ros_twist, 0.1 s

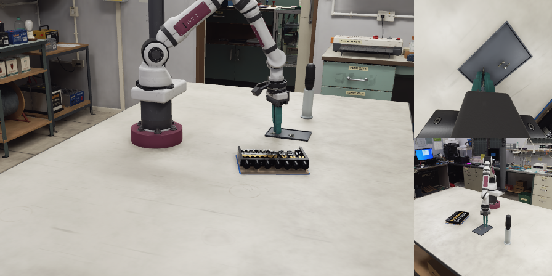R 359 214 17, 6 6 -100, 67 -75 0, 6. Camera 661 -1350 532, -32 89 -33, 94 34 1

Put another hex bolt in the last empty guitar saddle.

twist: {linear: {x: 0.001, y: 0.000, z: 0.086}, angular: {x: 0.00, y: 0.00, z: 0.00}}
gripper: {position: 0.000}
